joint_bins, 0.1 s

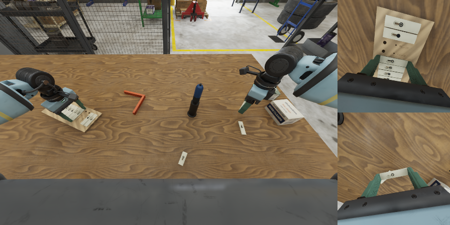R joints 111 59 -83 99 85 -90 170, 522 -345 851, 0 0 -100, 77 -64 0, 72. L joints 91 65 -66 87 -102 87 -93, 524 463 785, 0 0 -100, -92 40 0, 72. Torso joints 359. Base. Head 0 55. Camera 203 0 1249, 57 0 -82, 0 -100 0

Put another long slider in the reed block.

128 128 128 128 128 128 128 157 128 128 128 127 128 128 127 157 128 128 128 128 128 128
